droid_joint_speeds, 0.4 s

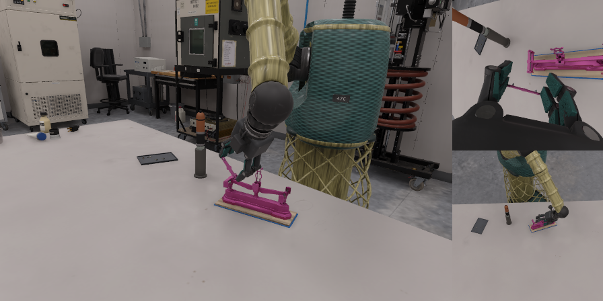R joints 131 9 10 97 146 75 60, 668 -296 155, -51 -37 -78, 40 69 -60, 67. Torso joints 604. Camera 1378 -160 429, -92 -22 -32, -24 97 3

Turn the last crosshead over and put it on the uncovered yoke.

[0.08, -0.24, 0.12, 0.13, -0.03, -0.18, 1.32, 0.46, -0.002]
